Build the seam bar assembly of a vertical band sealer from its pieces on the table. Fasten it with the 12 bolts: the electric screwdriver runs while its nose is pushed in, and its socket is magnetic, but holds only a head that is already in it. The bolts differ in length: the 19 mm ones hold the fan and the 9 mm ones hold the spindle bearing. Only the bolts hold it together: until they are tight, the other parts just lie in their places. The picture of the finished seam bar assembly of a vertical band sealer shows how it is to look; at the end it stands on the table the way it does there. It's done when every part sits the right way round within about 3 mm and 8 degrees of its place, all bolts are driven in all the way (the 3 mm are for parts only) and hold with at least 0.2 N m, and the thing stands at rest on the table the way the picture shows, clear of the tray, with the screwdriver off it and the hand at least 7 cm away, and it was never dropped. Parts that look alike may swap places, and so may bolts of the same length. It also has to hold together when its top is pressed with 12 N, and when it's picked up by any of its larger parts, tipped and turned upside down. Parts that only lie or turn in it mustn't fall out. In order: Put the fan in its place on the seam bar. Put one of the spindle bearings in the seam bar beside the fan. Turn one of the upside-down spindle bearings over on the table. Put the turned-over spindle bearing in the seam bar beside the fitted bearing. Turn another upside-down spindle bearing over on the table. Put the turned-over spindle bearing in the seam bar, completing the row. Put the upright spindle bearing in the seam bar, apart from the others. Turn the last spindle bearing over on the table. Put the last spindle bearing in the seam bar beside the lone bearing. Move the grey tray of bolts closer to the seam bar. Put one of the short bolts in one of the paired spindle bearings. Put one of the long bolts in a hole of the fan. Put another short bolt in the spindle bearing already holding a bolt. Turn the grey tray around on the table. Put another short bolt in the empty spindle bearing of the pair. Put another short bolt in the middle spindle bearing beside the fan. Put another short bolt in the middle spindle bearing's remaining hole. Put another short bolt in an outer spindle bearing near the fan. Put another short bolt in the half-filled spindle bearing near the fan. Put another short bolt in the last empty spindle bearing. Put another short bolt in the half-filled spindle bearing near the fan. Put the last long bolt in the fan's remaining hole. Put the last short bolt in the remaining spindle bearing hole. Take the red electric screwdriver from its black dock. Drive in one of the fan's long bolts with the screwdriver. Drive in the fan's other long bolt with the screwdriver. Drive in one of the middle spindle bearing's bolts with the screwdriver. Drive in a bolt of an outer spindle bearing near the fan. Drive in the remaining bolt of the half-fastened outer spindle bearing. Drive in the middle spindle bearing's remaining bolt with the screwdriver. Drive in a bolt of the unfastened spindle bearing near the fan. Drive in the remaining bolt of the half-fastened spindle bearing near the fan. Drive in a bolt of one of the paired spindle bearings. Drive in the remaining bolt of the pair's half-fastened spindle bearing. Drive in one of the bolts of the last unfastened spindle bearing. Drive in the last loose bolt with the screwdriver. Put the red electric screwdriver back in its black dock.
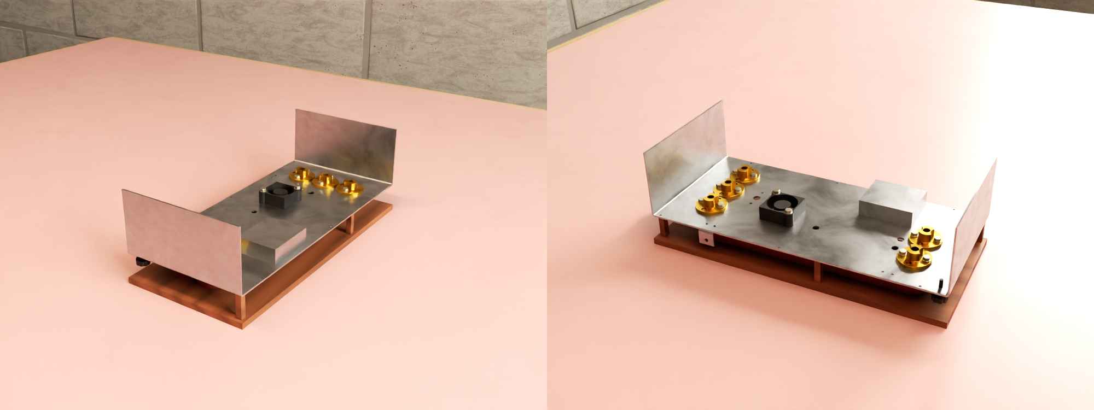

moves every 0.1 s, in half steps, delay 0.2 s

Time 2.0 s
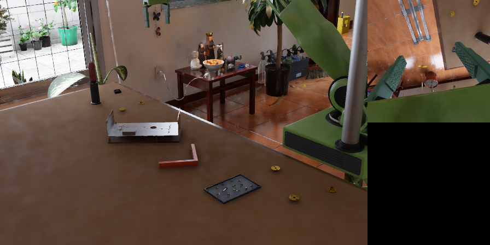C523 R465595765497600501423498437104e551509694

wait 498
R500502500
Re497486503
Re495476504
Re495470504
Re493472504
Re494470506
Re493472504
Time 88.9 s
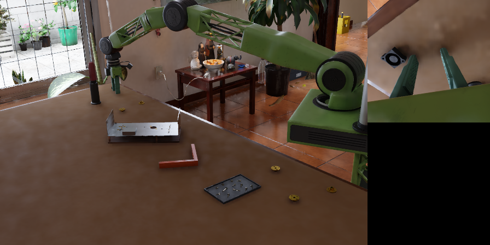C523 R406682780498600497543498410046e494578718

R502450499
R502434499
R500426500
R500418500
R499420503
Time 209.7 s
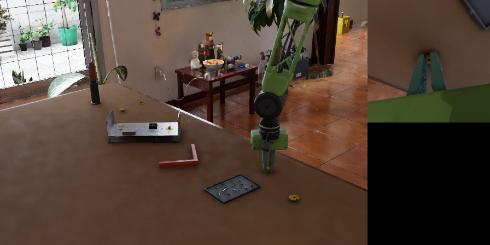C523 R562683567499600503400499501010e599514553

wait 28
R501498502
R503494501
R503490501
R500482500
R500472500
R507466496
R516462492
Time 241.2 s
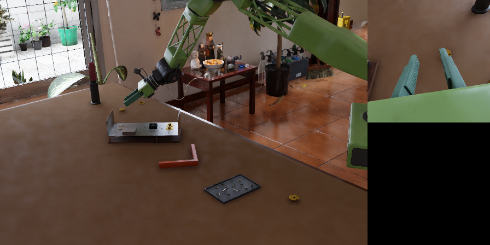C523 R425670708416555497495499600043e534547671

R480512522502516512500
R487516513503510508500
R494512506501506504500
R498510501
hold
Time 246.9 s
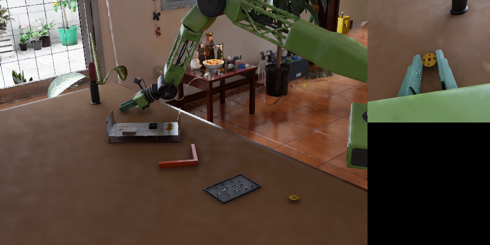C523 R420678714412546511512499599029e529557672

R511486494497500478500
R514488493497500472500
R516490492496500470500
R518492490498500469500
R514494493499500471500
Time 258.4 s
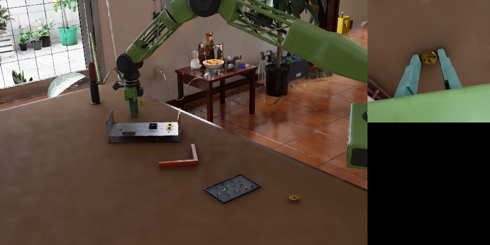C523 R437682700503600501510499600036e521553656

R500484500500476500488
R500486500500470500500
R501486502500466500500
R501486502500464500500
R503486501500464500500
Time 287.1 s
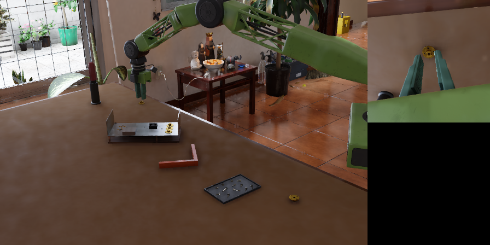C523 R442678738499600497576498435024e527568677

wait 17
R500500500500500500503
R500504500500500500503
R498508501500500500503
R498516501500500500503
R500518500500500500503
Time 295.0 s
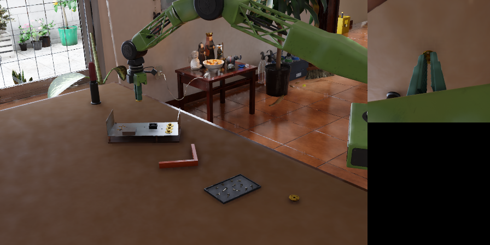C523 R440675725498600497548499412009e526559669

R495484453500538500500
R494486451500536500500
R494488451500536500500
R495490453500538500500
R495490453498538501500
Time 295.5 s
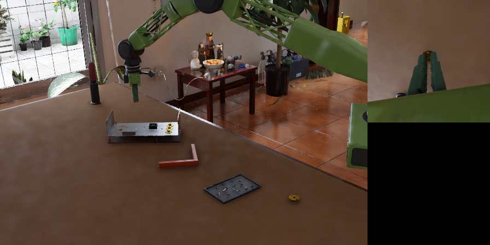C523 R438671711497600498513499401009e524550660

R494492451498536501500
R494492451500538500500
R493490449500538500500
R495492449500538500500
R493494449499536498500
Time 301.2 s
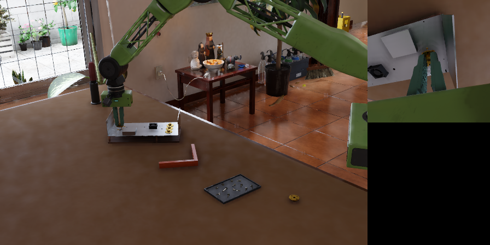C523 R430673645499600502400499504009e516537622

R503512497
R501508497
hold
R500504500
R502504499
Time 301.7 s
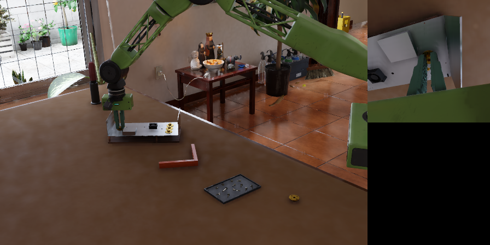C523 R431675645499600502400499504009e515539622

hold
R502504499
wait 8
R500502500499500498514
R500502500499500498512
hold
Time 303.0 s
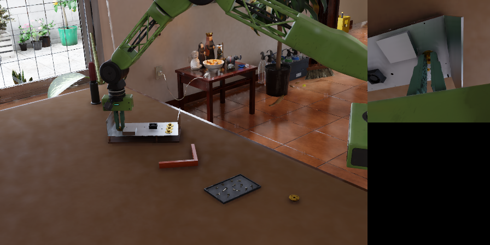C523 R431676645498600503400498504010e515539622

hold
hold
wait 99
R500498500
R500496500
R500490500
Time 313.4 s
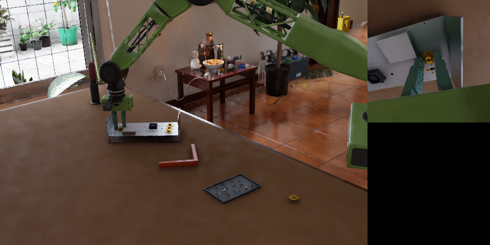C523 R431676645499600502400499504021e515539622

R500484500
R500472500
R500458500
R502442499
R502434499
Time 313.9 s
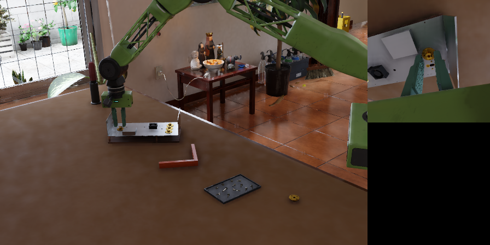C523 R431670645499600502400499504021e517535622

R500436500
R499444498
R499462498
R500476500
R499488503
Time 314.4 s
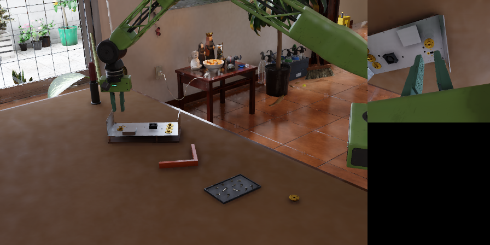C523 R431655644499600502400499504021e521527620

hold
hold
hold
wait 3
B497502500
B491506500
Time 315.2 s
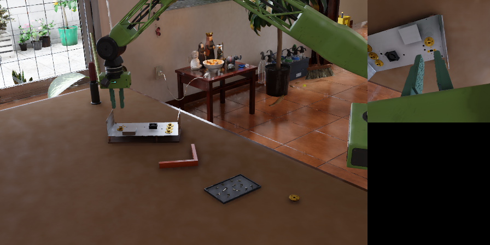C523 R431653645499600502400499504021e522526620

B483510500
B476515500
B469519500
B462523500
R502498499 B456527500
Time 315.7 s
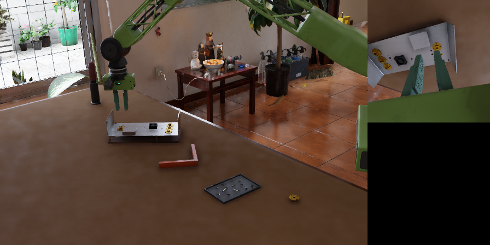C523 R438654636499600502400499504021e529526611

B451530500
B447532501
B444535501
B441536500
B439537500
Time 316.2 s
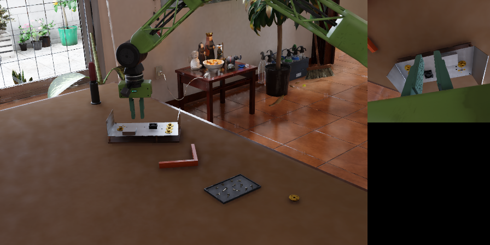C523 R457653611499600502400499503021e548526587

B439538500
B440537500
B441536500
B443535500
B446533501
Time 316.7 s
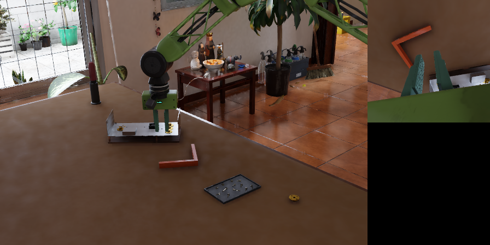C523 R481653582499600502400499504021e572526557

B451530501
B456527500
B461524500
B467521500
B474516500
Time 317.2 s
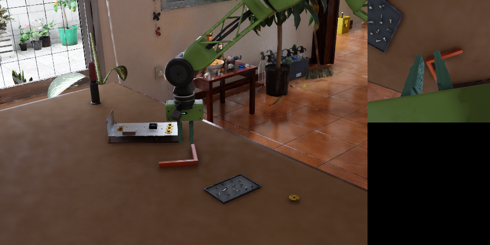C523 R499653558499600502400499503021e590526534

B482511500
B489507500
hold
hold
hold
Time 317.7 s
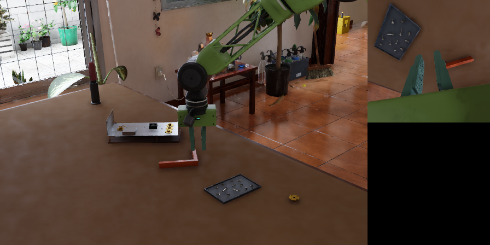C523 R506653549499600502400499503021e597526525

hold
hold
hold
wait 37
R500500500500500500521
R500498500
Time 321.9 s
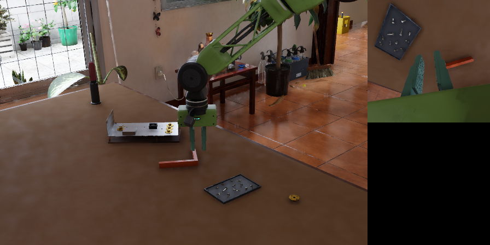C523 R505653550499600502400499503021e597526526

R500496500
R500492500
R504490499498500501500
R513488495494498500500
R524488490489498499500
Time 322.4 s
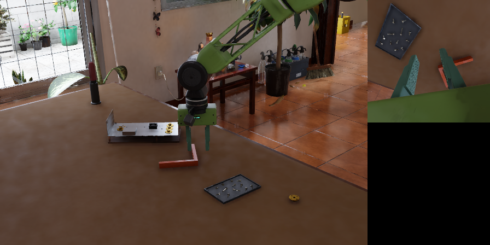C523 R506652550499600502400499503042e597525526

R538492483483498499500
R552496478477496501500
R564500472471494501500
R571506465466494499500
R575508466463494498500
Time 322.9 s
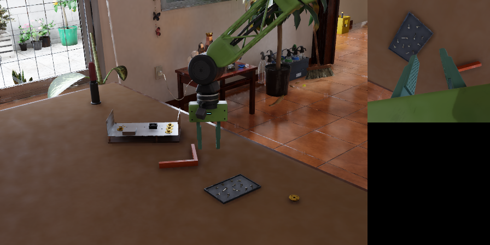C523 R517650545498599485400498500042e603518529

R578512467463494498500
R577516465464494500500
R574518464463494498500
R575522466463494498500
R576526468461494496500
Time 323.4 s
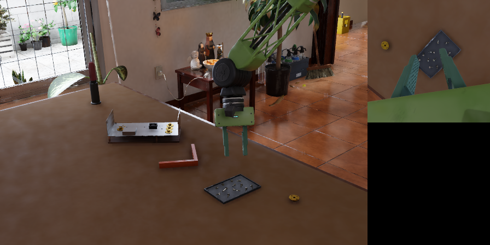C523 R537654536500589455400498496042e609515537

R576526468461494496500
R574526468463494496500
R574528468463492496500
R574532470463492496500
R573536471465494495500
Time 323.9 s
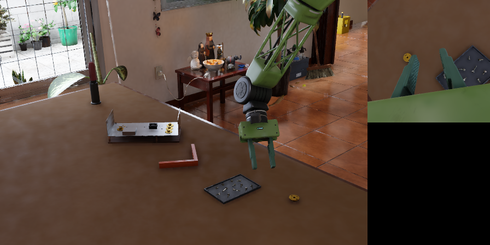C523 R556661528505569428400498491042e608522548

R569534472468494494500
R555534477473494496500
R543532483478496497500
R528526488486498496500
R516522492493498498500
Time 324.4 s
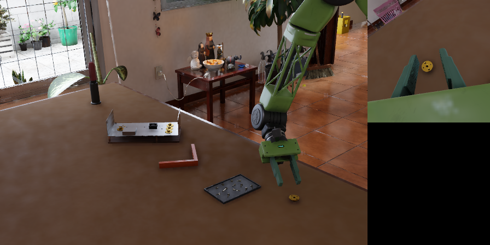C523 R572670522511548413401498487042e603535556

R507514496
R501510497
hold
hold
hold
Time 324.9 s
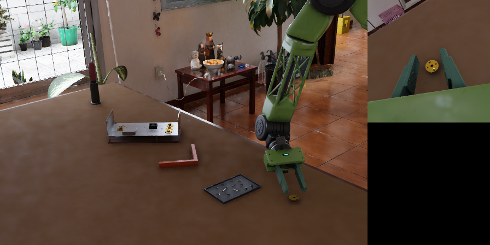C523 R574674521512545412401498486042e601540558

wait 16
R500500500499500498497
R500502500
R501506502
R501512502
R501516502
R500518500
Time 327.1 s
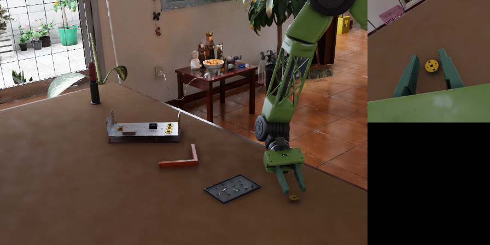C523 R574674521512545411401499486039e600541558

R500516500
R500516500
R500514500
R500510500
R500506500
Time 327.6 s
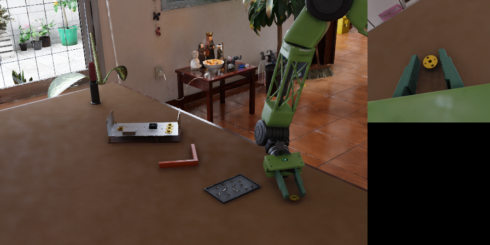C523 R574679521512545411401499486039e599545559

hold
R500502500500500500488
hold
hold
hold
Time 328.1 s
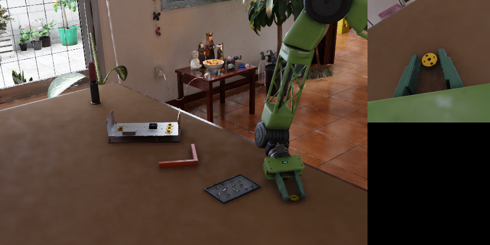C523 R574680521512545411401499486028e598545559

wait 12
R500498500
R500494500
R500492500501500502500
R500490500503500501500
R500488500509500501500
R498486501516500503500
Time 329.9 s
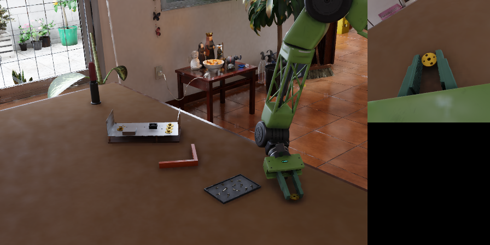C523 R574679521512545412401498486029e599544559

R496486501522500503500
R492488503527500504500
R492488503532500506500
R492490503536500507500
R491492503538500506500
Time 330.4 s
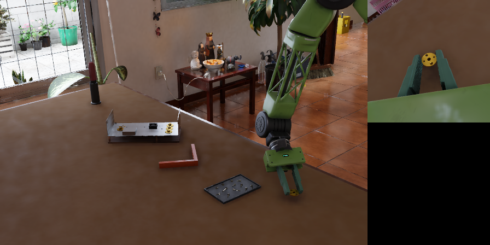C523 R573675521510561421401498486029e603531551

R491494503537500504500
R491494505535500505500
R489496506536500507500
R491498505538500506500
R491496503538498506500
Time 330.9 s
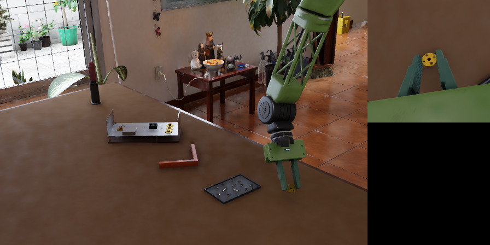C523 R571673522507583445401498485029e608516539

R489498506538500506500
R487500506537500504500
R487502506537500504500
R487502505536500507500
R491502503534500505500
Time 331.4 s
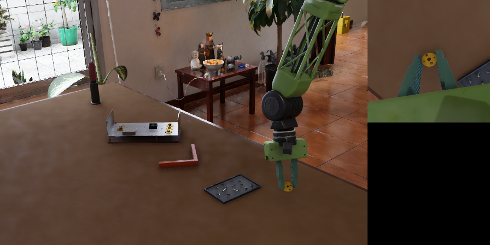C523 R568673523503597476401499484029e610508524

R491504505531500504500
R491504505527500504500
R493504504522500503500
R494504502520500504500
R495504504520500504500
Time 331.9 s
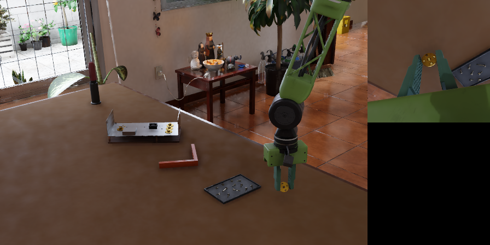C523 R565674523498600503401499484029e609506513

R495504504520500504500
R493504504520500502500
R492504503520500502500
R494504502520500504500
R495506504522500503500
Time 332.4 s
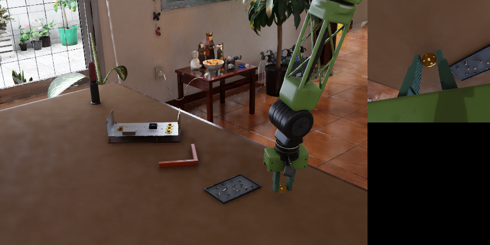C523 R564675524496598521401499484029e607507506

R496508506527500504500
R492508507529500505500
R491510505532500506500
R493514504532500506500
R494516502525500504500
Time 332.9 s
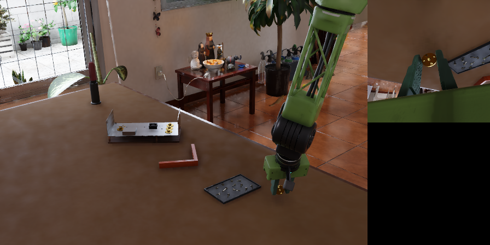C523 R562677525493590542401500484029e602512497

R495512504518500502500
R497506503511500502500
R498506501507500502500
hold
hold
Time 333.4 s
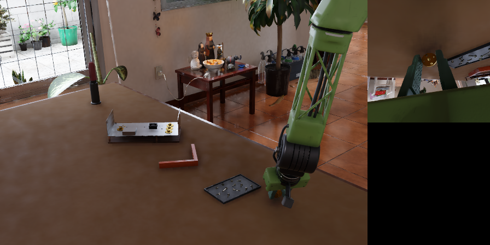C523 R561680525490582557401499483029e597518491

hold
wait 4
R500502500
R500506500
R501508497
R500506494
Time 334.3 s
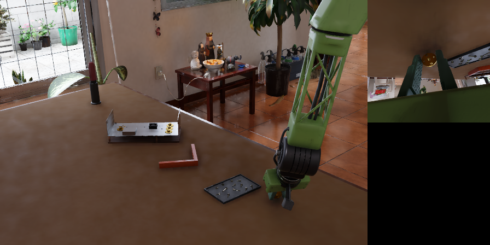C523 R561681525490581558401499483029e597519491

R501504491
R501506491
R501506489497500499500
R501506489493500498500
R502506489482500498500
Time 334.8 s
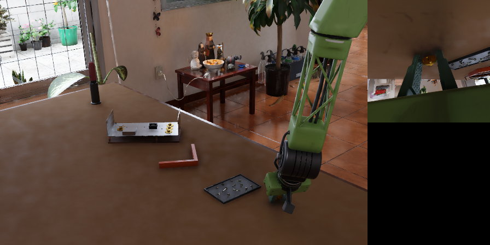C523 R561682523490581557401500483029e596520489

R504508486473500495500
R504510486468500494500
R503510484468500494500
R504510486471500495500
R504508486473498496500
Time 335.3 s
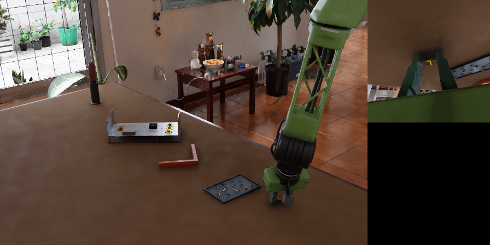C523 R562683521494592538401500484029e599516497

R504508488475498496500
R503506490479500494500
R502506493482500496500
R502506493482498498500
R502506493484498497500
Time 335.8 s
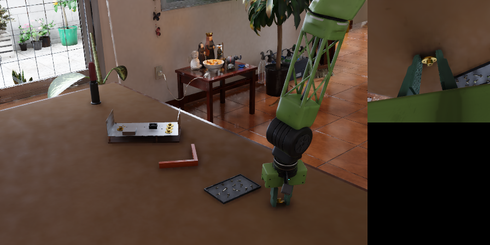C523 R562683519496598518401499484029e601514505

R504506492484500497500
R501506491482500498500
R500504494486500496500
hold
R499504498
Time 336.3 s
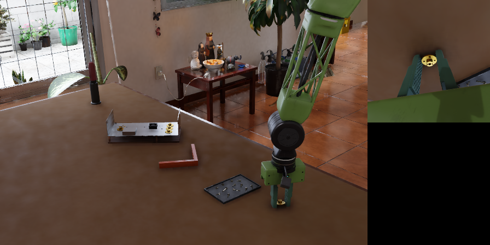C523 R562684517498600503401499484029e602514510

hold
hold
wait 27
R500502500500500500490
R500502500500500500490
R499500498500500500490
